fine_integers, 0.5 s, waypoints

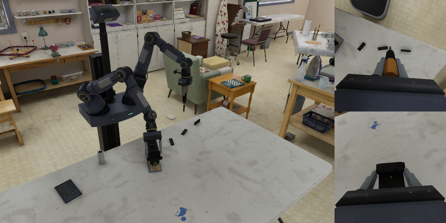R 635 -28 113, 63 -30 -71, -43 -90 0, 73. L 402 400 302, -1 0 -100, -25 97 0, 28. Base. Camera 1646 -680 1081, -70 52 -50, 59 81 1
63481,-2827,11346,26943,-6007,11049,7341,40169,40022,30238,3969,-31107,-46,2816,0,0,0

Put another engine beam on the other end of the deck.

63496,-2899,11026,26946,-6007,11046,5951,40154,40026,30327,3969,-31107,-60,0,-2,10,0
